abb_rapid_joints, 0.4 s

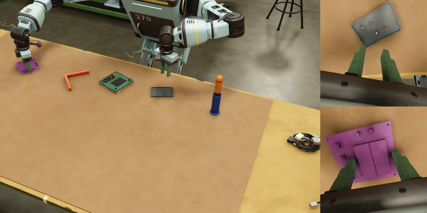R joints 121 57 -110 62 -85 77 -138, 559 -546 22, -7 -10 -99, 60 79 -12, 66. L joints 134 52 -107 123 -87 80 53, 430 220 114, 0 0 -100, -29 -96 0, 29. Torso joints 357. Base. Camera 1850 788 1161, -71 -30 -64, -40 92 2
T_ROB_R: MoveAbsJ [120.6,56.8,-110.2,61.8,-85.5,76.7,-137.7], vmax, fine, tool0;
T_ROB_R: g_MoveTo 65.5;
T_ROB_L: MoveAbsJ [134.1,51.5,-107.0,123.1,-86.6,80.2,52.7], vmax, fine, tool0;
T_ROB_L: g_MoveTo 28.5;
Set_torso [356.9];
Set_base [0.0,0.0,0.0];

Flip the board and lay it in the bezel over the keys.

T_ROB_R: MoveAbsJ [120.7,56.8,-110.1,61.7,-85.5,76.8,-137.8], vmax, fine, tool0;
T_ROB_R: g_MoveTo 40.5;
T_ROB_L: MoveAbsJ [134.1,51.5,-107.0,123.0,-86.5,80.3,52.6], vmax, fine, tool0;
